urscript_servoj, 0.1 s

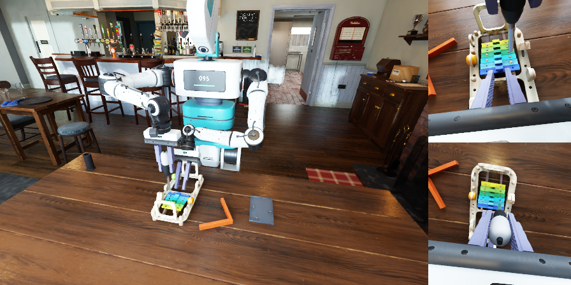R joints 91 24 -97 93 91 -83 69, 466 -79 184, -1 0 -100, -1 -100 0, 34. L joints 48 6 -94 103 7 -96 -85, 418 -47 59, 64 -1 -77, -1 -100 0, 25. Torso joints 408. Base. Camera 1101 245 644, -88 -18 -45, -20 98 1
servoj([1.5964, 0.4213, -1.6982, 1.6213, 1.5965, -1.4534, 1.2061]) # right
rq_move(187) # right
servoj([0.8344, 0.1072, -1.6440, 1.7974, 0.1282, -1.6725, -1.4895]) # left
rq_move(206) # left
set_torso([0.408])
set_base([0.000, 0.000, 0.0000])

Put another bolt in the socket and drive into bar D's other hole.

servoj([1.6656, 0.4036, -1.6832, 1.6046, 1.6640, -1.4953, 1.2011]) # right
rq_move(206) # right
servoj([0.8644, 0.1392, -1.6120, 1.8842, 0.1627, -1.7298, -1.5083]) # left
set_torso([0.405])
